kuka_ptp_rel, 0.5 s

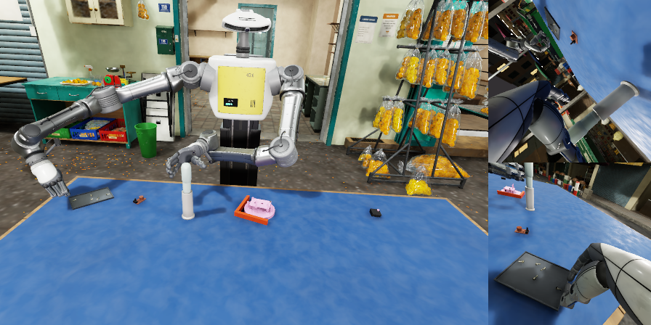R joints 31 70 -33 50 119 -77 -62, 529 -642 44, -23 21 -95, 77 64 -4, 0, tips 18 40 122, 19 62 124, 7 47 80, -11 43 71. L joints 54 5 -97 101 -34 -91 5, 507 -176 162, 96 27 -6, -26 96 13, 104, tips 9 10 133, 25 -113 135, 7 -112 136, -11 -113 131. Torso joints 716. Base. Camera 1391 39 628, -90 -1 -43, -3 100 5

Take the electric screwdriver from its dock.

R: PTP_REL {A1 0.02, A2 -0.08, A3 -0.01, A4 -0.12, A5 -0.03, A6 -0.01, A7 -0.07}
L: PTP_REL {A1 1.83, A2 4.01, A3 1.46, A4 -2.32, A5 1.37, A6 6.41, A7 2.72}
